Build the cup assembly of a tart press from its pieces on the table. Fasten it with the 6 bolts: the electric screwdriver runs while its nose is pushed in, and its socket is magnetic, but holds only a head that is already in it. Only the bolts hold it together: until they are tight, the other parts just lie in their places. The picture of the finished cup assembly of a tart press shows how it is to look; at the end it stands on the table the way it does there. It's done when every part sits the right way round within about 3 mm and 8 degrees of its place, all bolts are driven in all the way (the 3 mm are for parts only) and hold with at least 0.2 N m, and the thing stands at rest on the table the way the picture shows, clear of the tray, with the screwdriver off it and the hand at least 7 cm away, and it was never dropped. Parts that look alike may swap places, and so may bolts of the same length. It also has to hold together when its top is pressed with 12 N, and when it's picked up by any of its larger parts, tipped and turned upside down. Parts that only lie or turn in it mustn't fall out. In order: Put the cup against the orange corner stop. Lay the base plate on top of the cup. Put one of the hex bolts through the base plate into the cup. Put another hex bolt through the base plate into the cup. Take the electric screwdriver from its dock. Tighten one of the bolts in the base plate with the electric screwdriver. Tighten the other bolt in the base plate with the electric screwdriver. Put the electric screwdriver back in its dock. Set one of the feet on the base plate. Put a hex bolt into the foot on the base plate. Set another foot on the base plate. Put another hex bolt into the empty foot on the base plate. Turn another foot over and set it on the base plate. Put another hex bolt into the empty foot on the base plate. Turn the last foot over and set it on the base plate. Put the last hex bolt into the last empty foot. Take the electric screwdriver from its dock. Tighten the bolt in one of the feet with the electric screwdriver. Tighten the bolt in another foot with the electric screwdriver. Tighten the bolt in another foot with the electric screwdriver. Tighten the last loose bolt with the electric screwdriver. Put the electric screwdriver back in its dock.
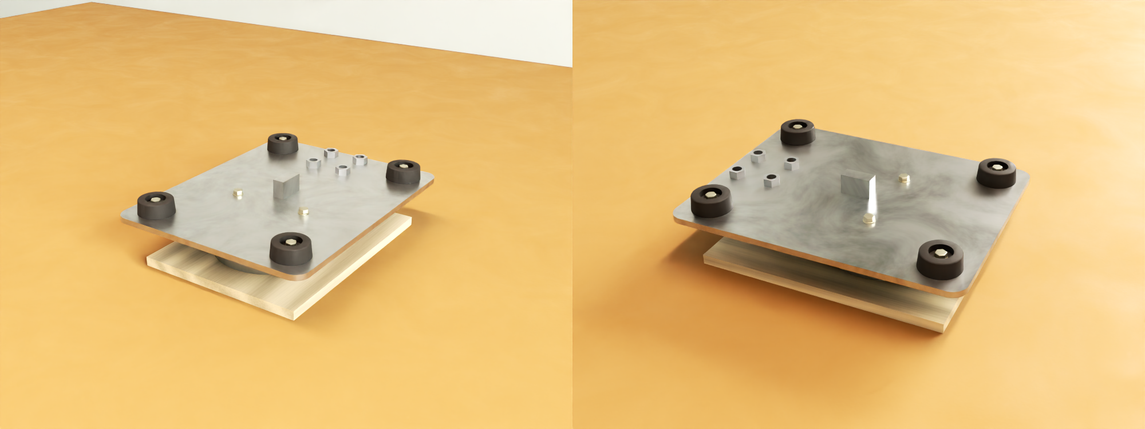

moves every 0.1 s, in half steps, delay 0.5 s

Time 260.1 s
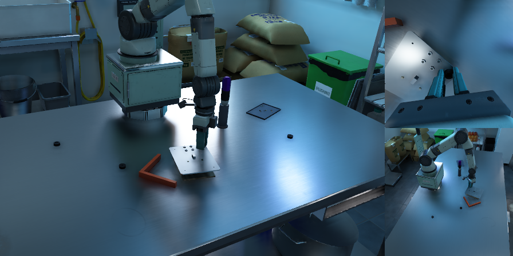C528 R519680555500600500534500594022e503546581

hold
hold
R502500500500500500514
R502500500500500500513
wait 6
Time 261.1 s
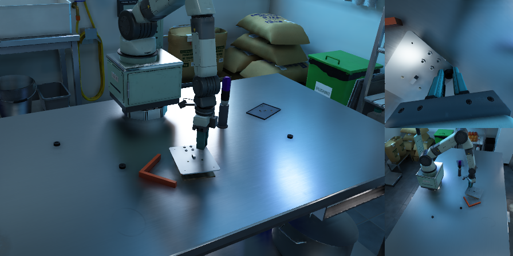C528 R519680555500600500534500594024e503546581

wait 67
R500494500
R500486500
R500474500
R502466500
R511464504500504500500
R525468509500508500500
R550464516500514500500
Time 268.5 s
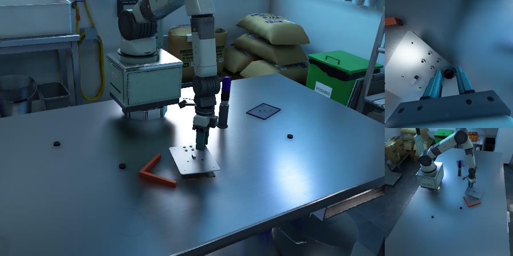C528 R519680555500600500534500594035e503545581

R570458527500520500500
R580456537500524500500
R583460544500526500500
R586464550500526500500
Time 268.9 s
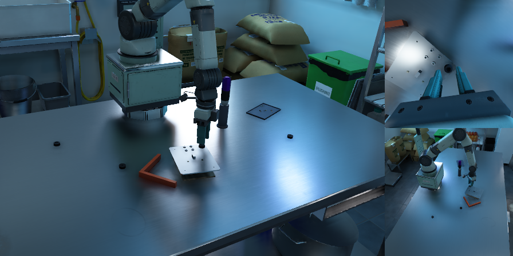C528 R520673556500600499535500594035e502540585

R582470556502524500494
R583476562502526500500
R581482564500526500500
R578488569500526500497
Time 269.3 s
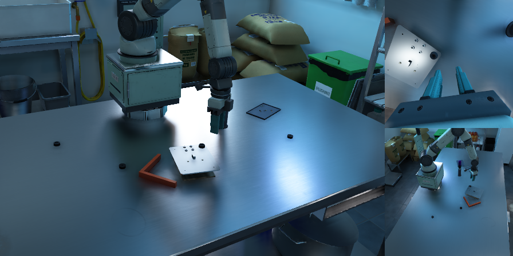C528 R533664561500600499548500588035e508536596

R575492571500524500500
R572498576500524500500
R571504582500524500500e533524568
R565508583500524500500
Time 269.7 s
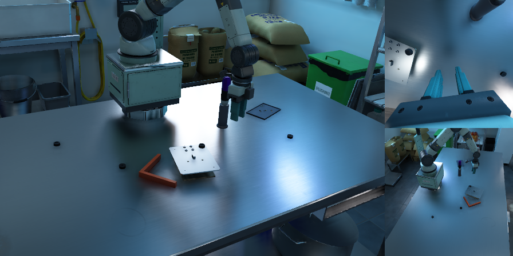C528 R552657573500600500564500577028e516535609

R558514584500524500500
R555520587500524498500
R551522588498522498500
R545526589500522500500
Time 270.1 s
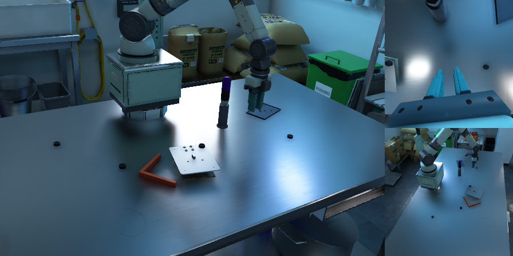C528 R569656589500600500578500563025e523539623

R540532592500522500500
R536536591500522500500
R534538593500522498500
R528540590500520498500
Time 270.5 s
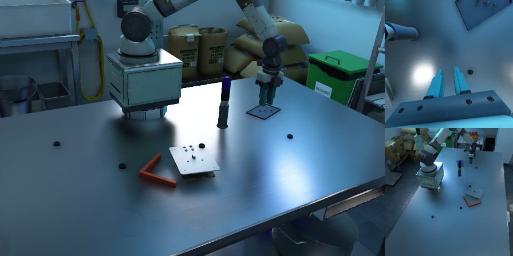C528 R583658608500600500588500547025e530545637

R526542591500520500500
R522548590500520500500
R517548585500518498500
R514546572500514498500
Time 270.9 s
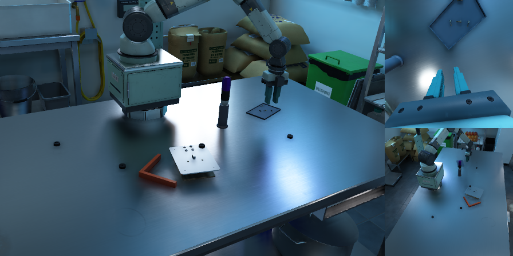C528 R592665628499600500595501532025e534554650

R510538551500510500500
R506530530
R503522513500502498500
R501516504
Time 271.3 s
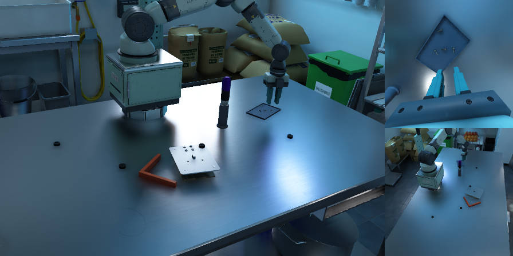C528 R598675648499600500599501516025e536564661

R500508502
R500504500
hold
hold
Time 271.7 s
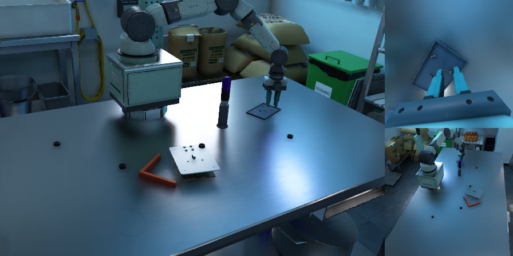C528 R600683660500600499600501508025e537574668

hold
hold
hold
hold
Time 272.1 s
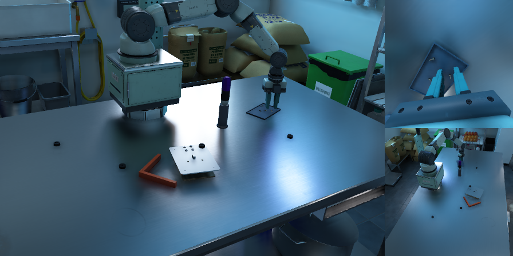C528 R600686660500600500600500508025e537575668

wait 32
R500500500500500500494
R502502500
R502504500
R500506500500498500495
R500506500
R500506500
R500506500
R500506500
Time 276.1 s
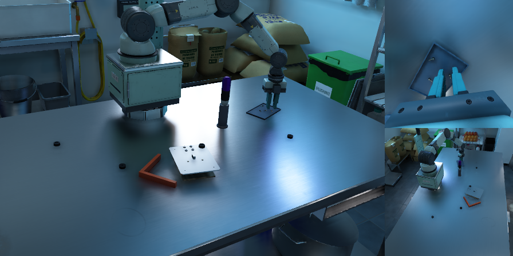C528 R600686660501600500600500508019e537575668

R500504500
R500504500
R502504500
R502504500
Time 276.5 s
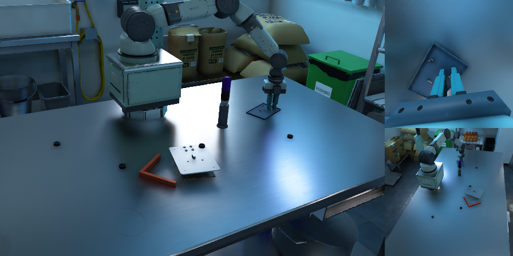C528 R600687660500600500600500509014e538576668

R500504500
R500500500
hold
hold
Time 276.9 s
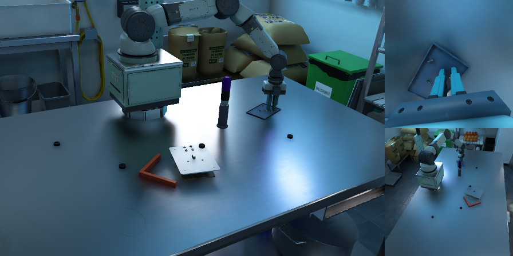C528 R600688660500600500600500509014e538577668

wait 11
R500500500500500500485
hold
hold
hold
hold
hold
hold
hold
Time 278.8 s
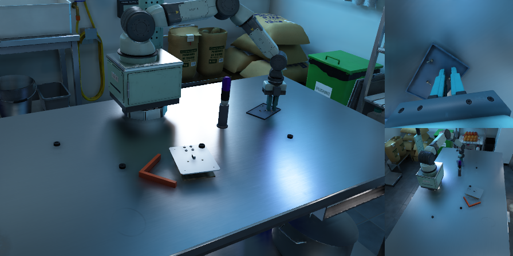C528 R600688660500600500600500509008e538578668

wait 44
R500494500
R500488500
R500476498502502500500
R499466494
R495470474504508501500
R489482453506518501500
R483490433512526500500
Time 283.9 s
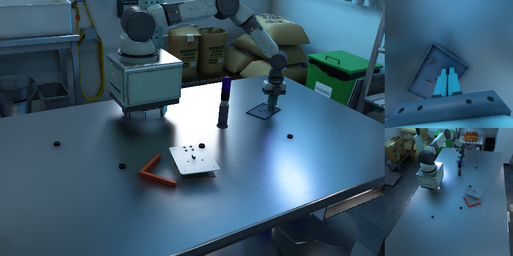C528 R601688660501600500600499509006e538577668

R479490422516530499500
R476492417518530500500
R474490419519530498500
R472490419521532496500
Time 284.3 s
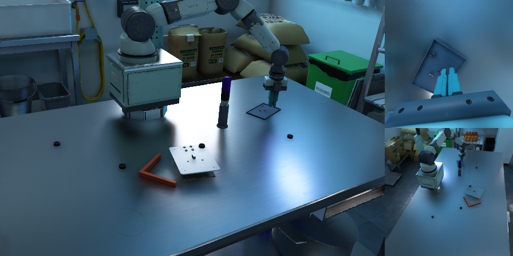C528 R600682656500600502600500504006e537572666

R471490424522530494500
R468492426522530492500
R469492434522528490500
R465492432522530490500e473478403
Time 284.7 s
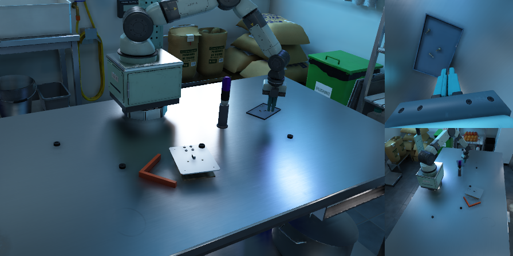C528 R595680639503599514598500482006e538565652

R462490435523528488500
R462490439521526486500
R460490439521528486500
R461492443519528486500
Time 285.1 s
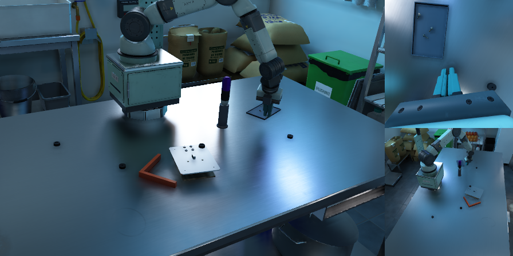C528 R588678623513595528591500460006e536558631

R460492445520528484500e449500412
R460492447520526482500
R459492451518526481500
R455492450516528481500
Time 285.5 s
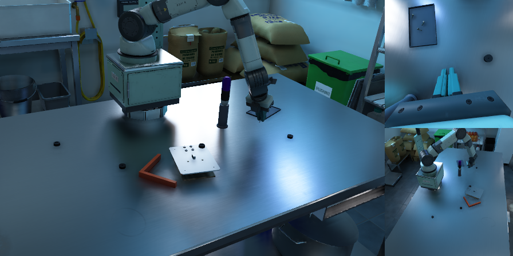C528 R580676609529588539581500441006e528554609

R452492453514528480500
R452492453515528479500
R452492455515528477500
R452492457513526478500
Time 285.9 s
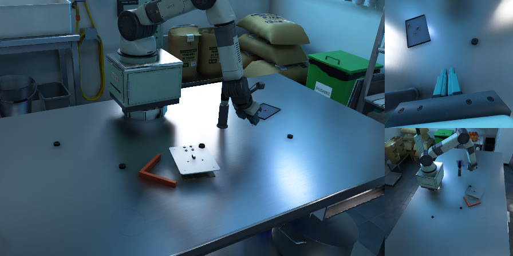C528 R571674597548577543567500425006e517553589

R449494459511528478500e446524454
R449492461509528477500
R448492463507528477500
R445492462507530477500
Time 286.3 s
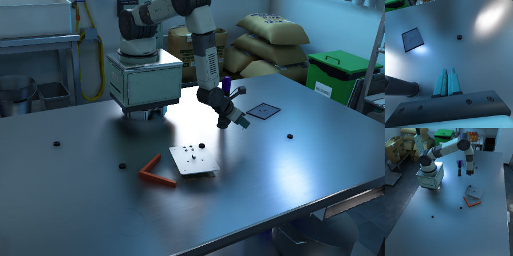C528 R560672587568563538549500413006e502556573

R444494466504530478500
R444492466503530478500
R441490467503530478500
R439490471502530480500
